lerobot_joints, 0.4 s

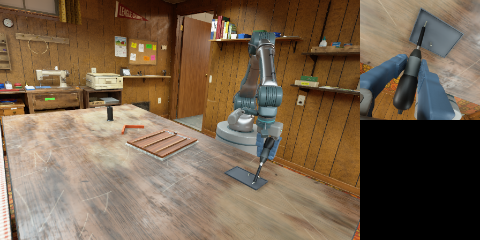R joints -39 29 100 6 60 -154, 411 338 865, -18 -3 -98, 17 -99 0, 30. Torso joints 54. Base. Camera 1193 682 1213, -64 -71 -28, -75 66 7
{"j1.pos": -39.1, "j2.pos": 28.8, "j3.pos": 100.4, "j4.pos": 5.9, "j5.pos": 60.0, "j6.pos": -153.8, "grip.pos": 34, "t1.pos": 54.2, "forward.pos": 0.0, "left.pos": 0.0, "turn_left.pos": 0.0}

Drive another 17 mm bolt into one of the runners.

{"j1.pos": -42.1, "j2.pos": 26.1, "j3.pos": 105.1, "j4.pos": 1.5, "j5.pos": 53.7, "j6.pos": -146.6, "grip.pos": 24, "t1.pos": 54.3, "forward.pos": 0.0, "left.pos": 0.0, "turn_left.pos": 0.0}
